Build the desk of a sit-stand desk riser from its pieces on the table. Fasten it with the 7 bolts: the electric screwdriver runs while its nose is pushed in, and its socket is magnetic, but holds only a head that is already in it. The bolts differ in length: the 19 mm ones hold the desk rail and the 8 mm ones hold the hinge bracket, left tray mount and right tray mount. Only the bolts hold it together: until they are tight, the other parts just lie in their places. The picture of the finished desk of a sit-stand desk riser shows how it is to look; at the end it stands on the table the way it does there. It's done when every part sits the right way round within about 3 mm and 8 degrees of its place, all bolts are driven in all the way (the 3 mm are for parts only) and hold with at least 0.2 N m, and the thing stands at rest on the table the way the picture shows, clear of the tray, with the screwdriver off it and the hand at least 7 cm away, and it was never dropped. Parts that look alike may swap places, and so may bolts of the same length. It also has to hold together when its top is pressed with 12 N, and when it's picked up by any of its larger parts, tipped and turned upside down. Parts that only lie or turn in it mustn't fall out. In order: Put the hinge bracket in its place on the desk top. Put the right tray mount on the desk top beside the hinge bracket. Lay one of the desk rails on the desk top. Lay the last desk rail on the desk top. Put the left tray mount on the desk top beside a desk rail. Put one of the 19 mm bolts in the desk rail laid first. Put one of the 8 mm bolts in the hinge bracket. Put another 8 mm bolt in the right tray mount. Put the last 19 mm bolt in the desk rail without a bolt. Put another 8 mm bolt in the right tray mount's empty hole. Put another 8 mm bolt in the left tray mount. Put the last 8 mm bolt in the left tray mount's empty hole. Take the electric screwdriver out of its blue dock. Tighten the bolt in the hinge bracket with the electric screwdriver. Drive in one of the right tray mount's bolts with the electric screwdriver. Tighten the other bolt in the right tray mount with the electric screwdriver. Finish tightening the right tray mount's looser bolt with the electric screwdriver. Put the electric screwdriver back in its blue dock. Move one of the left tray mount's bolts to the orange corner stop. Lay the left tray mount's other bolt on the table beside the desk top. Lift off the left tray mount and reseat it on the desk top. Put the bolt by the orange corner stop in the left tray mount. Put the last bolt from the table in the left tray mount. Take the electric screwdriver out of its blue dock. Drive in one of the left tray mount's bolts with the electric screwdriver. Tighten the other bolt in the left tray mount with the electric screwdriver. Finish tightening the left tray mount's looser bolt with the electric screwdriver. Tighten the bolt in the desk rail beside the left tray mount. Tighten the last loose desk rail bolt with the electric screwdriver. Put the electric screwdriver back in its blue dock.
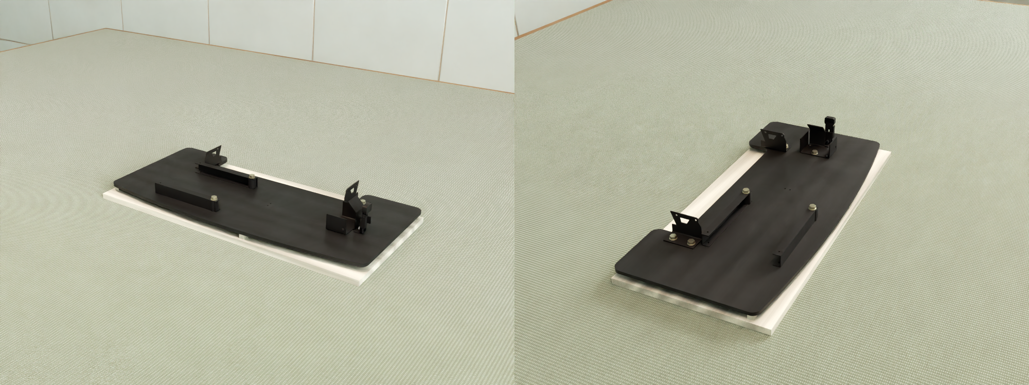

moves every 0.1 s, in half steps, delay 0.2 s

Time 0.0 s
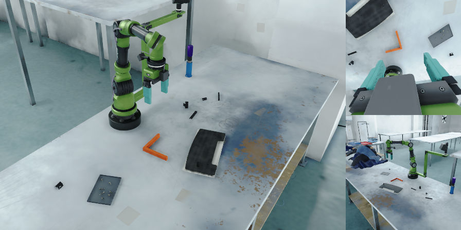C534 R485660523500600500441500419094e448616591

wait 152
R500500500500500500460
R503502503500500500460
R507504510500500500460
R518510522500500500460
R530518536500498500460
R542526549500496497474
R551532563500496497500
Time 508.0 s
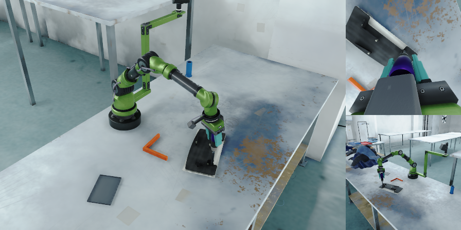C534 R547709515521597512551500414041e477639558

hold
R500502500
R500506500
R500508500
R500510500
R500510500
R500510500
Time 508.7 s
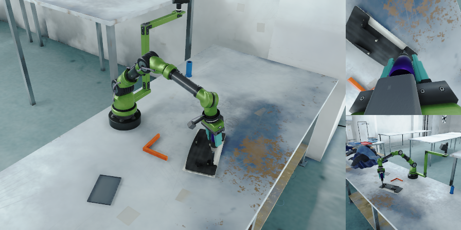C534 R547709515521597512551500414041e477639558

hold
hold
hold
hold
hold
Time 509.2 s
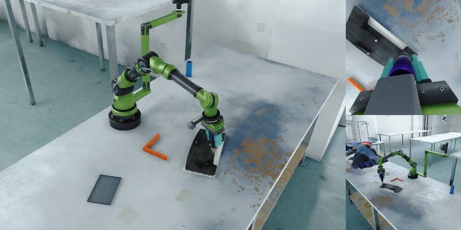C534 R547709515521597512551500414041e477639558

R500510500
hold
hold
hold
hold
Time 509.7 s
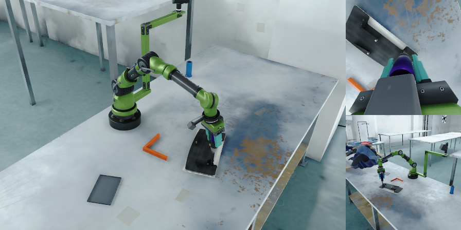C534 R547710515521597512551500414041e477639558

hold
hold
hold
hold
R500510500
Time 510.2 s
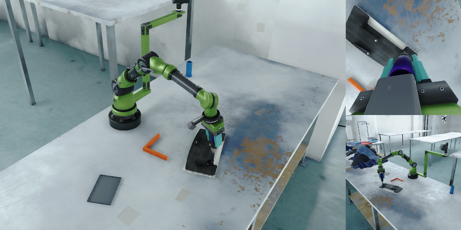C534 R547710515521597512551500414041e477639558

hold
hold
hold
R500506500
R500500500
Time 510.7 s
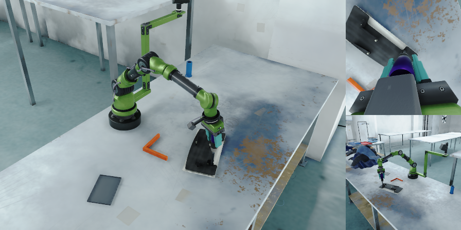C534 R547710515521597512551500414041e477639558

R500498500
R500500500
hold
hold
hold
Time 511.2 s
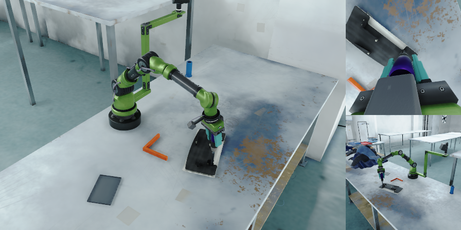C534 R547709515521597512551500414041e477639558

hold
hold
hold
hold
hold
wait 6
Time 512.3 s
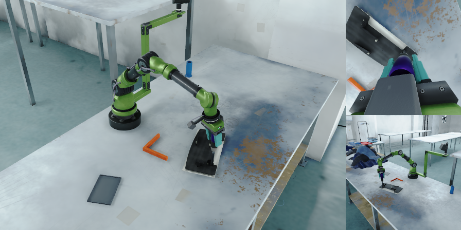C534 R547709515521597512551500414041e477639558

hold
hold
hold
hold
hold
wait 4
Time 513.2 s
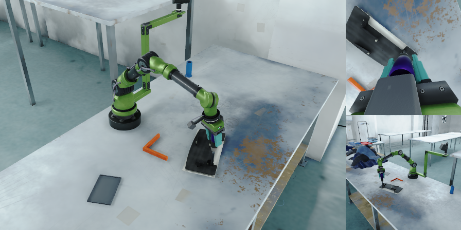C534 R547709515521597512551500414041e477639558

hold
hold
hold
hold
hold
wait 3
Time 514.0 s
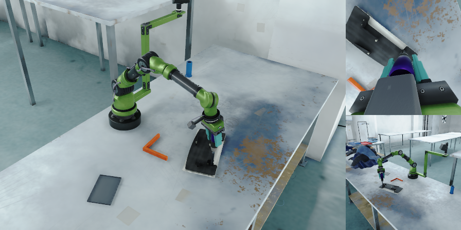C534 R547709515521597512551500414041e477639558

hold
hold
hold
hold
hold
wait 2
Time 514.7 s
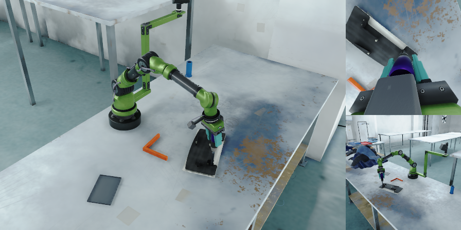C534 R547709515521597512551500414041e477639558

hold
hold
hold
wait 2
R497504497501500499500
R491504492505500494500
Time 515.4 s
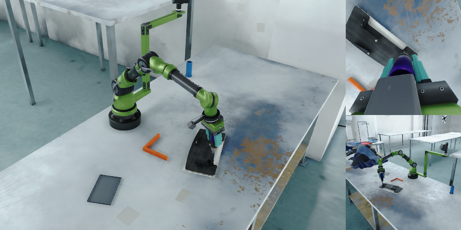C534 R547709515521597512551500414041e477639558

R484506485512500487500
R481506480516500482500
R478506477518500481500
R476508478518500481500
R476510478518502481500
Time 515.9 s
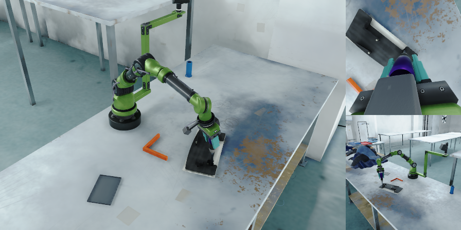C534 R544709512530593521551503414041e472640554

R478510480516502482500
R481510482515500484500
R484510485512500487500
R490504491507500493500
R497494497
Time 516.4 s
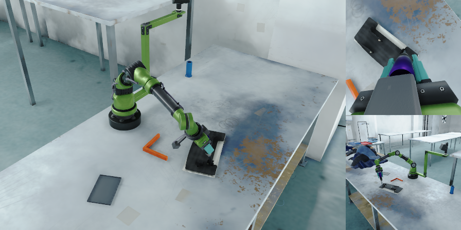C534 R538711507546581536552508415041e464645545

R503484506493500507500
R509474517485500516500
R517472526480500522500
R520476529477500525500
R520482529477500525500
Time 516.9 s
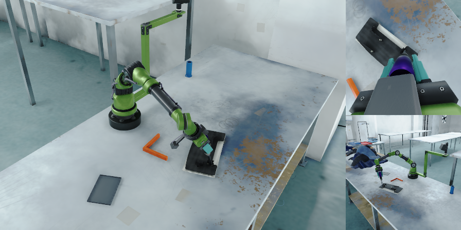C534 R537709507544583534552507415041e464643546

R518484530476500526500
R515492525480500522500
R508502515489500512500
R500508506496500504500
R499508501
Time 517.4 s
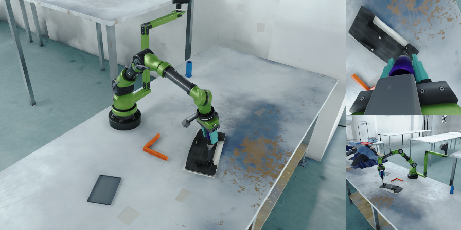C534 R542705515522596514551501414041e473636559

hold
R500502500
hold
hold
hold
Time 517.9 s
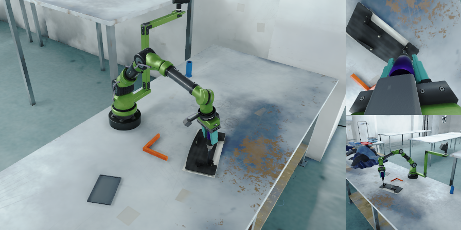C534 R542707516520597512551500414041e473636559

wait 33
R500500503
R502500504
R502500504
R500500500
R500502500
R500502500
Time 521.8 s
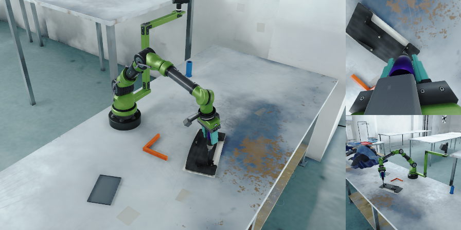C534 R543707517520597512551500414041e473636560

R500502500
R500502500
R500504500
R500504500
R500506500
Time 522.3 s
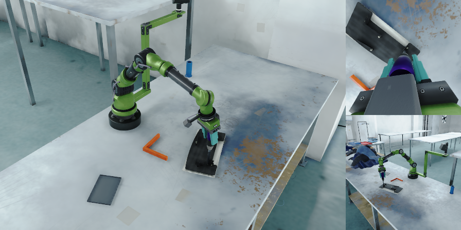C534 R543708517520597512551500414041e473636559

R500508500
R500508500
hold
hold
hold
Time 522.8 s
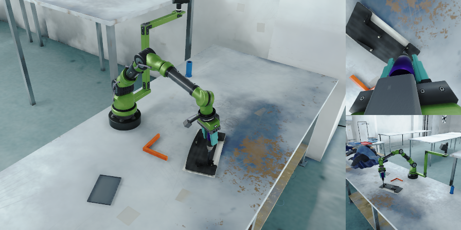C534 R543708517520597512551500414041e473636559

hold
hold
hold
hold
hold
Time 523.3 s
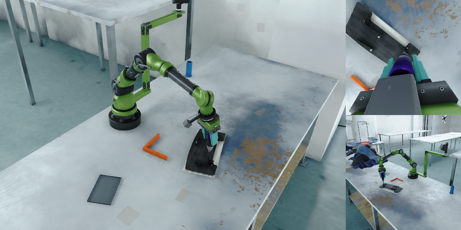C534 R543708517520597512551500414041e473636559

hold
hold
hold
R501506499
hold
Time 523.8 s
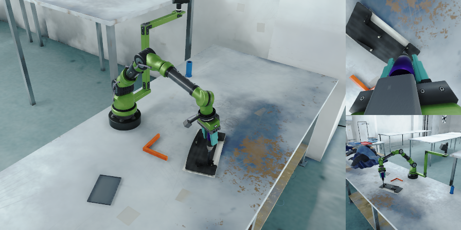C534 R543708517520597512551500414041e473636559

R501506501
R499506501
hold
hold
hold
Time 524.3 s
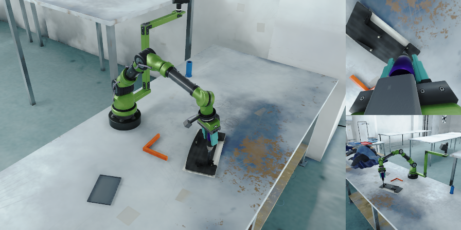C534 R543709517520597512551500414041e474636559

R499504499
hold
hold
hold
R500506500
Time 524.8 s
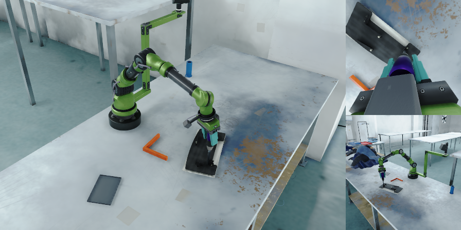C534 R543709517521597512551500414041e473636559

hold
hold
R500504500
hold
hold
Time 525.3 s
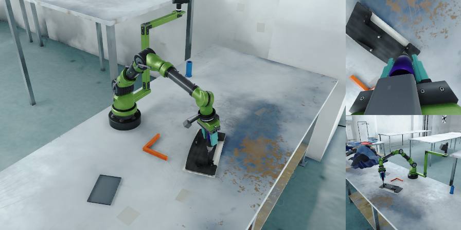C534 R543709517520597512551500414041e473636559

hold
hold
hold
hold
hold
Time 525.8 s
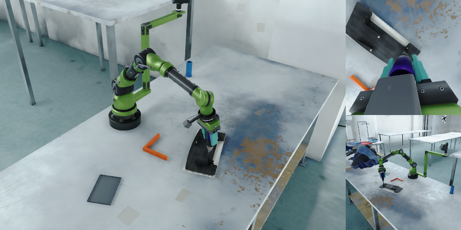C534 R543709517520597512551500414041e473636559

hold
R500508500
R500510500
R500510500
hold
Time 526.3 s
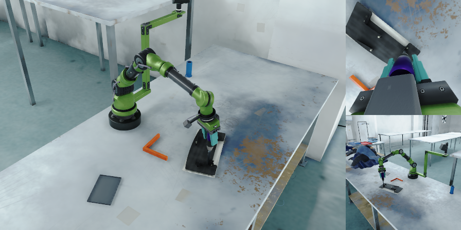C534 R543709517520597512551500414041e473636559

hold
hold
R500508500
hold
R500508500
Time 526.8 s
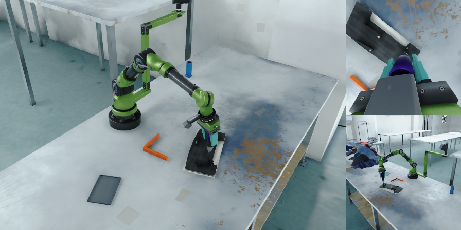C534 R543709517520597512551500414041e474636559

hold
R500510500
hold
hold
hold
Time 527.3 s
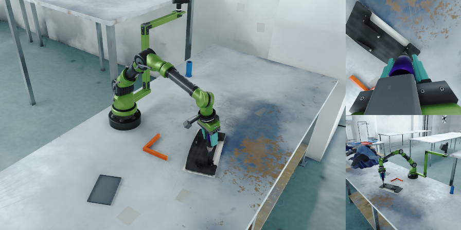C534 R543709517520597512551500414041e474636559

hold
hold
hold
hold
hold
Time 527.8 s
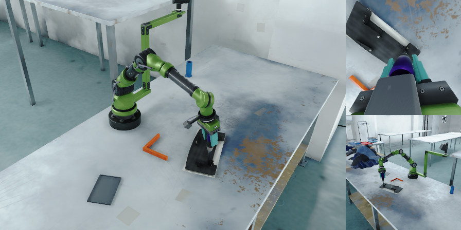C534 R543710517520597512551500414041e474636559

R500508500
hold
R500510500
hold
R500508500
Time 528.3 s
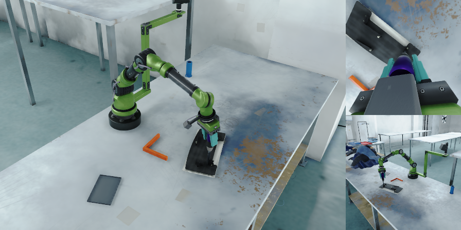C534 R543710517520597512551500414041e474636559

R500502500
R500498500
R500500500
R500500500
hold
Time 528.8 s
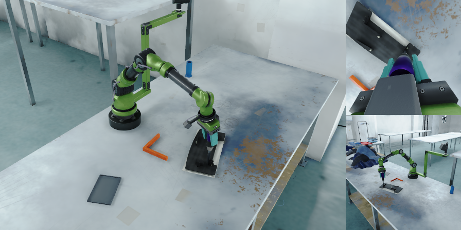C534 R543709517520597512551500414041e474636559

hold
hold
hold
hold
hold
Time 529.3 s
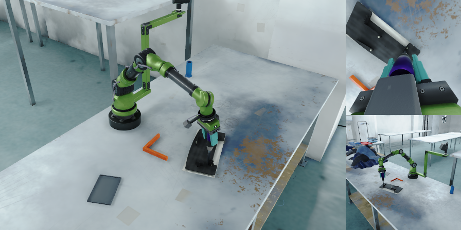C534 R543709517520597512551500414041e474636559

hold
hold
hold
hold
hold
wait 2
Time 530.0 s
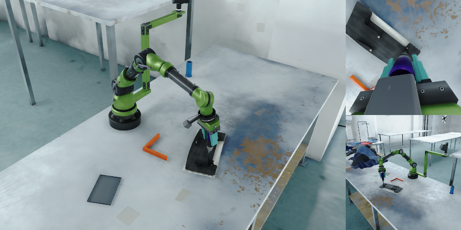C534 R543709517520597512551500414041e473636559

hold
hold
hold
hold
hold
hold
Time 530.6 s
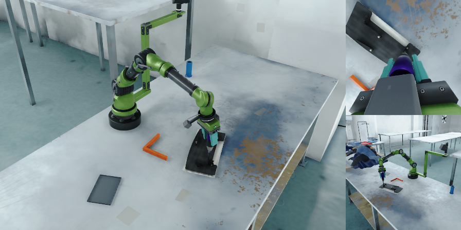C534 R543709517520597512551500414041e473636559

hold
hold
hold
hold
hold
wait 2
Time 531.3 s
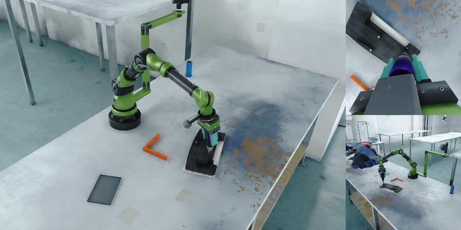C534 R543709517520597512551500414041e473636559

hold
hold
hold
hold
hold
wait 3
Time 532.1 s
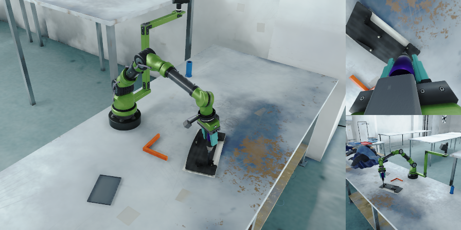C534 R543709517520597512551500414041e473636559

hold
hold
hold
hold
hold
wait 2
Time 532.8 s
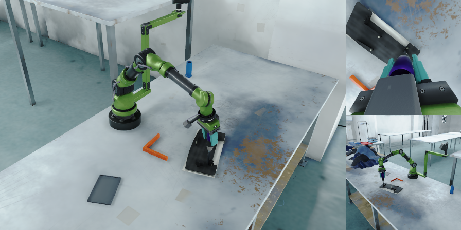C534 R543709517520597512551500414041e473636559

hold
hold
hold
hold
hold
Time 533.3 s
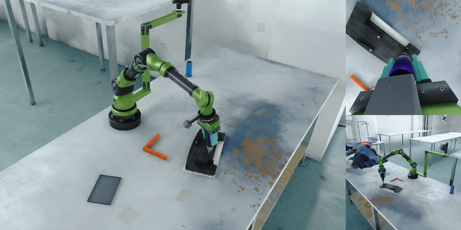C534 R543709517520597512551500414041e473636559

hold
hold
hold
hold
hold
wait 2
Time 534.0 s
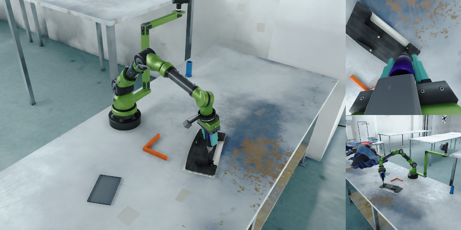C534 R543709517520597512551500414041e473636559

R500502500
R497504497500500497500
R493504493504500493500
R488504486511500488500
R482504481515500484500
